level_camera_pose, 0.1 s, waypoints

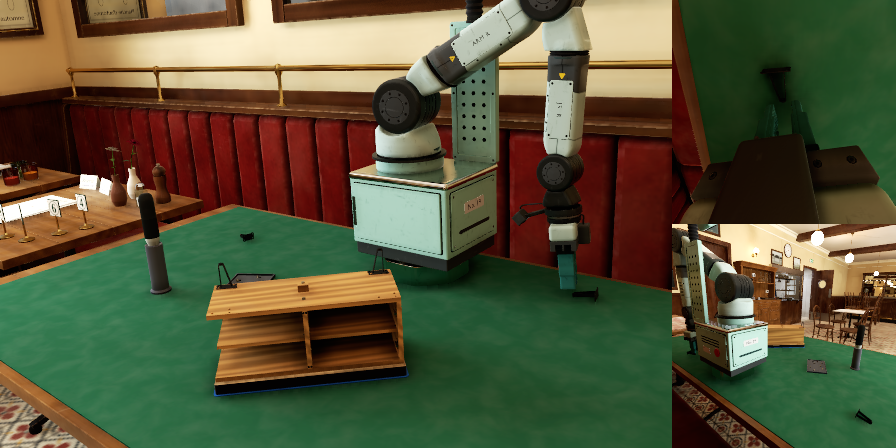R 424 539 1244, 6 99 -11, -40 -7 -91, 22. Camera 573, -2 30 95, 100 8 0
R606635561506599489460493409022

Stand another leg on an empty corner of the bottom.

R606639561507599489460493409022
